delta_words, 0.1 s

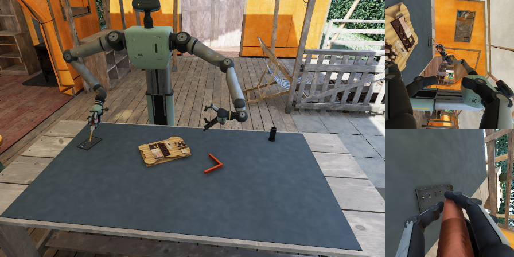R -694 867 1487, -11 67 -74, -30 -73 -61, 27, tips 0 -18 144, 23 -1 146, 0 27 145, -23 1 145. L 66 718 1360, -99 0 10, 0 -100 0, 43, tips 0 31 129, 23 -100 131, 0 -30 130, -23 -102 129. Base. Camera 987, 0 52 86, 100 0 0

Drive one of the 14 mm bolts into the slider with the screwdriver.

R right 2 down 10 away 9 tipnear 8 cw 14 tipright 16 close 14t500524489i500500500m500469488r500497498 L right 0 open 1t500501500i500497497m500500500r500500500 B500500500
